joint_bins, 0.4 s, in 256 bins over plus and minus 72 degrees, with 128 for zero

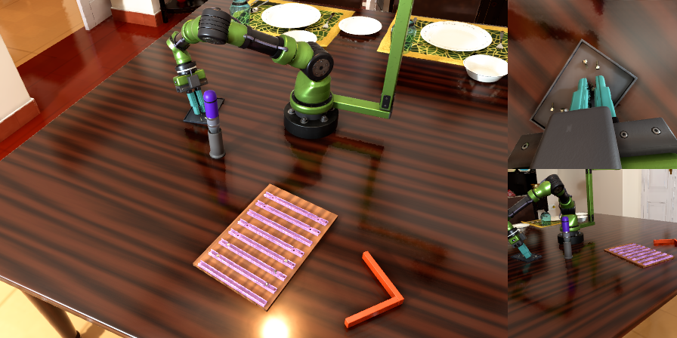R joints 44 59 -60 102 27 103 145, 86 -353 20, 26 36 -89, 81 -58 0, 11. Camera 1064 321 819, -66 -33 -68, -41 91 -4

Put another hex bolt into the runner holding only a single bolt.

104 131 110 145 152 99 136 61
